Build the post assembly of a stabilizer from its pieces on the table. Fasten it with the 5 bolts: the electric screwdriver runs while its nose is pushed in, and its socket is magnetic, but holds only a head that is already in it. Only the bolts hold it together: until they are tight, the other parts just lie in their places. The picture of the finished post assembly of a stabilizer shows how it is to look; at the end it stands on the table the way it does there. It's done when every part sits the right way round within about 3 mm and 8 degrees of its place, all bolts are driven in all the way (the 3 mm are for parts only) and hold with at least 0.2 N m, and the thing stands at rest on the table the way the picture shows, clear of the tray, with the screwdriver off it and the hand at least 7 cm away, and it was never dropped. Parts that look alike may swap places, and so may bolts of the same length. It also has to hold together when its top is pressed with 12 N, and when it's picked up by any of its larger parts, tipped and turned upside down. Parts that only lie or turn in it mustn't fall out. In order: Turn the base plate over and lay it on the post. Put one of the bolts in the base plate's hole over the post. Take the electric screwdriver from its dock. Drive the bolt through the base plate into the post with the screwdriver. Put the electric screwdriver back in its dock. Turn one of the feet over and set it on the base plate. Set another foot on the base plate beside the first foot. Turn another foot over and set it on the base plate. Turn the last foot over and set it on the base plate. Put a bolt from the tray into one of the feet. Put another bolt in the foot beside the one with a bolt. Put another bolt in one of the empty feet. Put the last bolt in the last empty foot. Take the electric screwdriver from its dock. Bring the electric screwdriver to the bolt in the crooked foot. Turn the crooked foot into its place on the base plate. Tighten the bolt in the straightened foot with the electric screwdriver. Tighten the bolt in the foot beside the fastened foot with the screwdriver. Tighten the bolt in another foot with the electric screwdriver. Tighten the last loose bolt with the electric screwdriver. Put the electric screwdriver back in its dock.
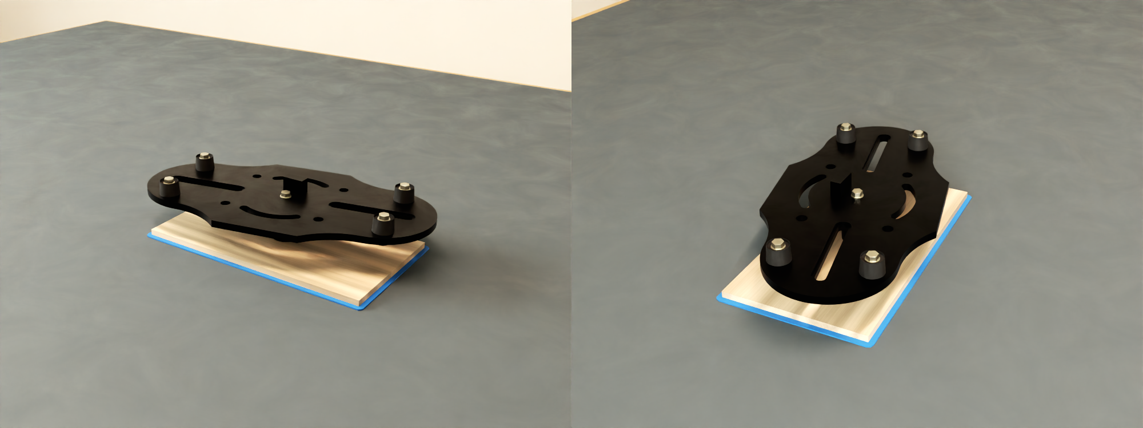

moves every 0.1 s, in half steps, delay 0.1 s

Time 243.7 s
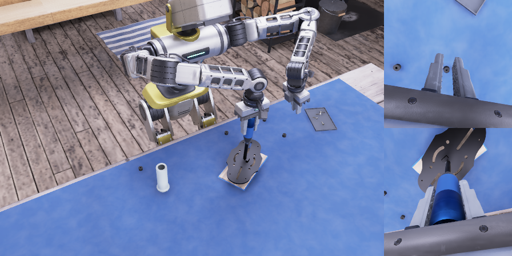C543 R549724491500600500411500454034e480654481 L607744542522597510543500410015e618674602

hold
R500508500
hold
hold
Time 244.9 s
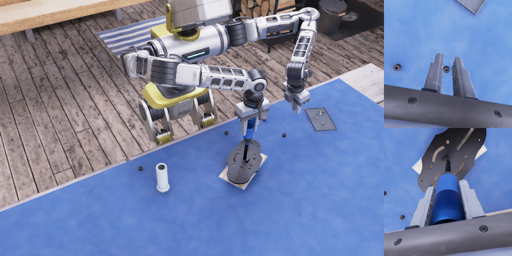C543 R549725491500600500411500454034e480654481 L607744542522597510543500410015e618674602

hold
hold
hold
hold
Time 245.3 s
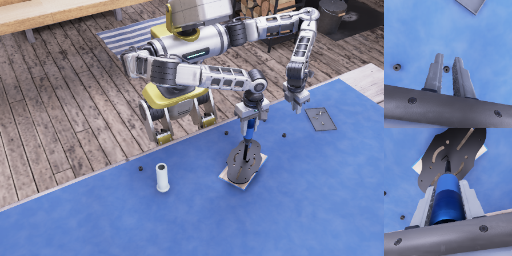C543 R549725491500600500411500454034e480654481 L607744542522597510543500410015e618674602

hold
hold
hold
hold
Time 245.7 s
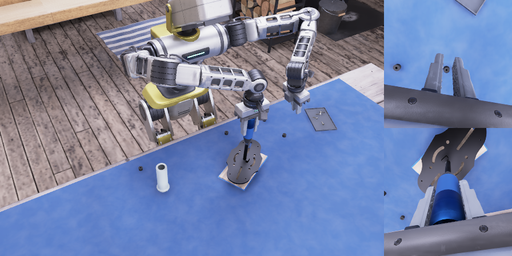C543 R549725491500600500411500454034e480654481 L607744542522597510543500410015e618674602

R499506502
hold
R500506500
hold
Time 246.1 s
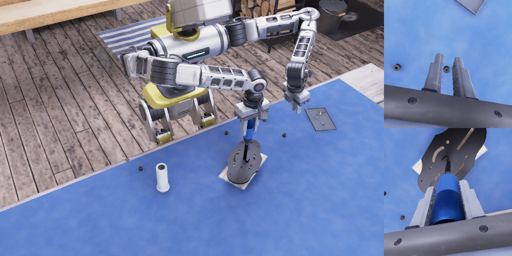C543 R549725491500600500411500454034e480654481 L607744542522597510543500410015e618674602

hold
R502506501
hold
R500506500
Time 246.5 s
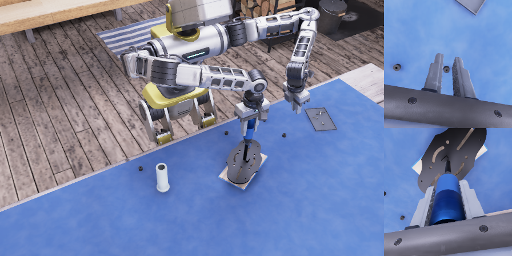C543 R549725491500600500411500454034e480654481 L607744542522597510543500410015e618674602

hold
R499506502
hold
R500506500
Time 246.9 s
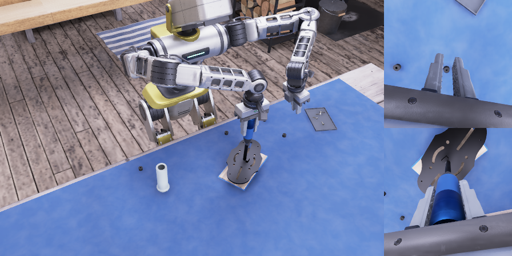C543 R549725491500600500411500454034e480654481 L607744542522597510543500410015e618674602

hold
hold
R500506500
hold
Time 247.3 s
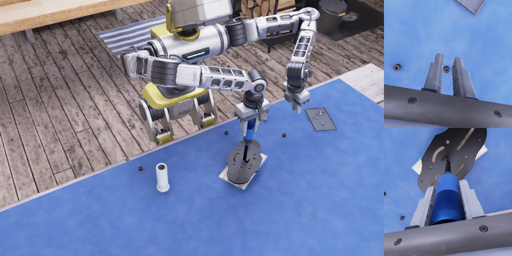C543 R549726491500600500412500453034e480655481 L607744542522597510543500410015e618674602

R500506500
hold
hold
R500508500
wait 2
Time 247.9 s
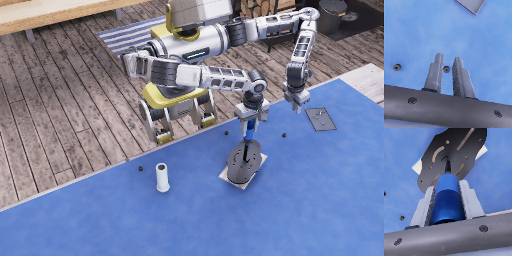C543 R549726491500600500411500454034e480655481 L607744542522597510543500410015e618674602

hold
hold
hold
hold
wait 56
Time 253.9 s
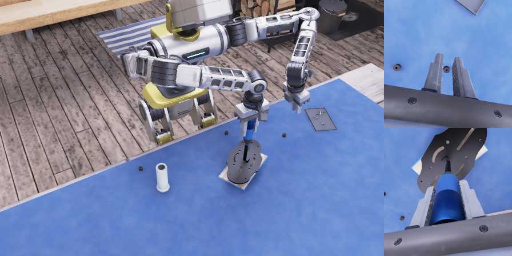C543 R549726491500600500411500454034e480655481 L607744542522597510543500410015e618674602

hold
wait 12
R500492500
R500476500
R492458498
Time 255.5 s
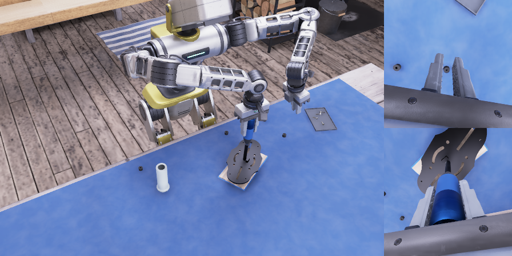C543 R549725491500600500411500454034e479654481 L607744542522597511543500410015e618674602

R480440496
R449442486
R419454474e416466484
R404460468
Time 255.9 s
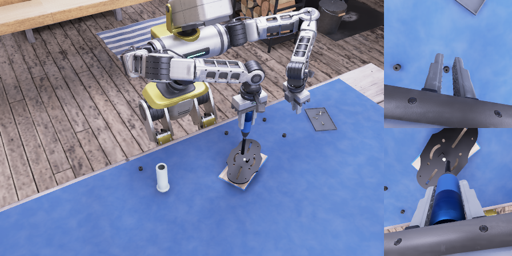C543 R542714489500600500411500454034e468648479 L607744542522597510543500410015e618674602

R403464470
R403466470
R399466468
R397468467
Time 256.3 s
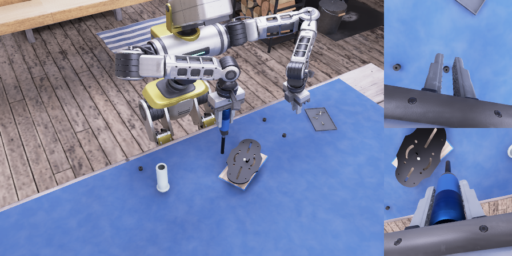C543 R521707482501600500411501454034e446645477 L607744542522597510543500410015e618674602

R397472467e397506510
R399476468
R399480468
R398486465
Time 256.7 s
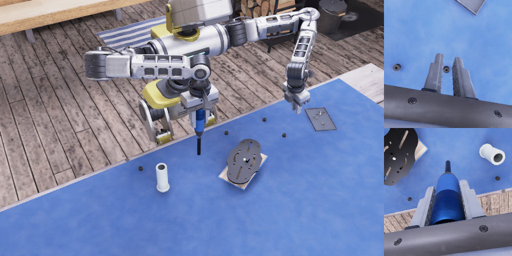C543 R500701475501600500411501454034e425648479 L607744542522597511543500410015e618674602

R396492466
R397502467e412538527
R405514469
R435540478
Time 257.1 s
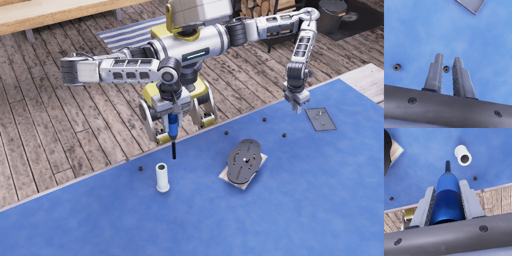C543 R478701468501600500411501454034e406657484 L607744542522597510543500410015e618674602

R470566488
R492578498
R499576502
R501574503e497518496
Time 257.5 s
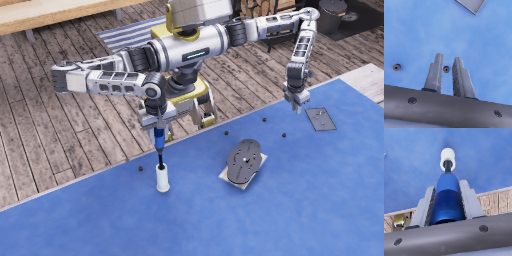C543 R472717466500600500411500454034e402664484 L607744542522597511543500410015e618674602

R499570502
R499552502
R499534502
R501516503
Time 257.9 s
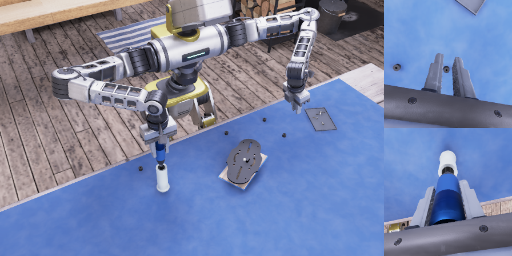C543 R472728466500600500411500454034e402667484 L607744542522597511543500410015e618675602

hold
R500498500
hold
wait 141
R500502500
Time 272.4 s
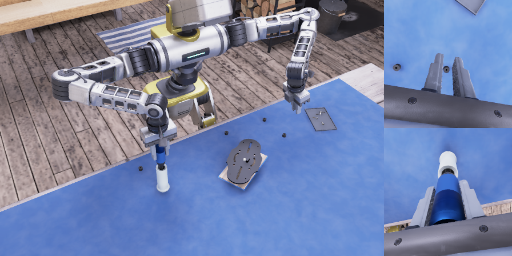C543 R472730467500600500411500454034e402668483 L607744542522597511543500410015e618675602

R501506498
R501510498
R501512498
R500512500
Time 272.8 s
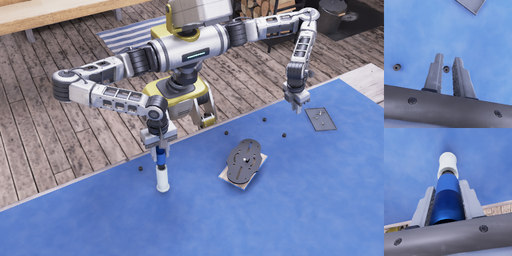C543 R472732466500600500411500454034e402668483 L607744542522597511543500410015e618675602

R500510500500500500521
R500508500
hold
hold
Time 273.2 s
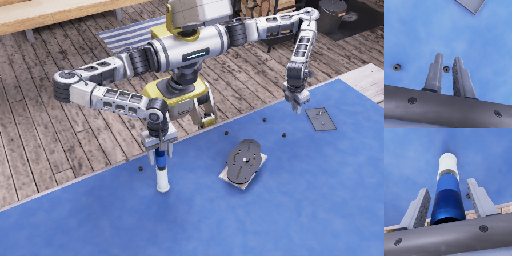C543 R472734466500600500411500454055e403669483 L607744542522597510543500410015e618674602

hold
R500490500
R501474498
R503454499
R503440499
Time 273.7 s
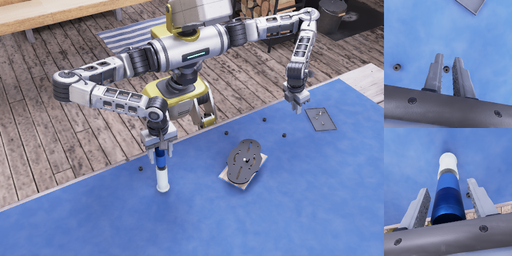C543 R472728466500600500411500454055e402668483 L607744542522597511543500410015e618675602

R503426499e501472507
R500416500
R494430506504508502500
R485464515511522504500
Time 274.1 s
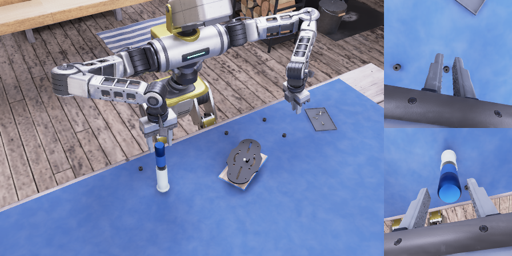C543 R472714466500600500411501454055e403662485 L607744542522597510543500410015e618674602

R478486520519536508500
R471490523525544509500
R469490528528548506500
R466494529529550505500
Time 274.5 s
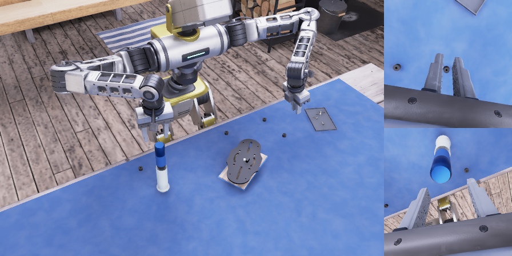C543 R467710471498598518401501485055e400664486 L607744542522597511543500410015e618674602

R465496531531550501500
R468498530530550498500e462528527
R468504530529550497500
R468512530528550495496
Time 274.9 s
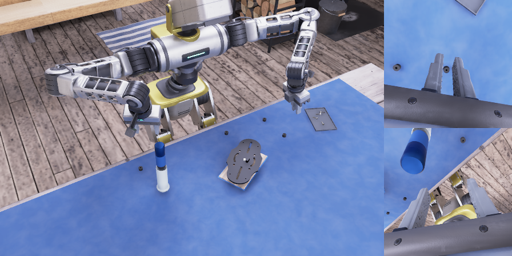C543 R460709478510592538402501522055e392670492 L607744542522597510543500410015e618674602

R469536528527550492500
R471562528525546488494
R478586524522538489500
R485600519515528492495
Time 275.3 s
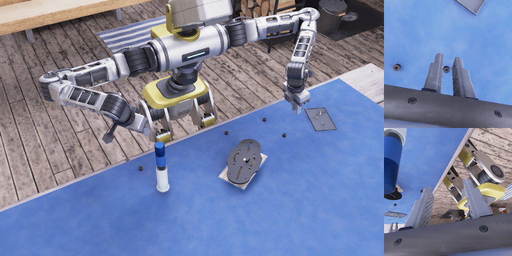C543 R454719483529584547414501551045e382686503 L607744542522597510543500410015e618674602

R488606514510522494500e479526543
R488606509508520493495
R486604508507520492500
R487604511506518494497e490494518
